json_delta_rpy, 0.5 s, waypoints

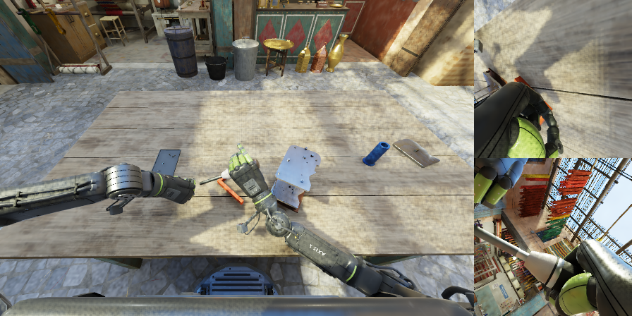R 441 8 166, 96 25 -15, -1 55 83, 0, tips 15 43 122, 21 49 125, 4 45 121, -12 47 122, -27 89 109. L 403 174 85, 82 -4 -58, 42 72 55, 0, tips 18 -39 106, 19 -52 108, 6 -45 63, -11 -43 56, -22 -42 51. Base. Head 0 50. Camera 98 1 579, 64 0 -77, 0 -100 0

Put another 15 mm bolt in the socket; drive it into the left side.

{"right": {"position": {"x": 0.0, "y": -0.2, "z": 0.1}, "rotation": {"roll": 0.0, "pitch": 0.3, "yaw": 0.0}, "thumb": {"thumb_x": 5.9, "thumb_y": 21.0, "thumb_z": -9.0}, "index": {"index_x": -2.9, "index_y": -26.4, "index_z": -14.8}, "middle": {"middle_x": 0.2, "middle_y": -1.2, "middle_z": -0.7}, "ring": {"ring_x": -0.1, "ring_y": 0.2, "ring_z": 0.1}, "little": {"little_x": 0.2, "little_y": 0.1, "little_z": 0.2}}, "left": {"position": {"x": -9.7, "y": -7.4, "z": 4.3}, "rotation": {"roll": 0.6, "pitch": -4.9, "yaw": -9.6}, "thumb": {"thumb_x": 0.1, "thumb_y": -3.2, "thumb_z": -1.2}, "index": {"index_x": 1.0, "index_y": 4.8, "index_z": -3.1}, "middle": {"middle_x": 0.0, "middle_y": 0.4, "middle_z": 0.6}, "ring": {"ring_x": -0.2, "ring_y": -0.2, "ring_z": -0.1}, "little": {"little_x": 0.4, "little_y": 0.1, "little_z": -0.1}}, "base": {"forward": 0.0, "left": 0.1, "turn_left": 0.0}}
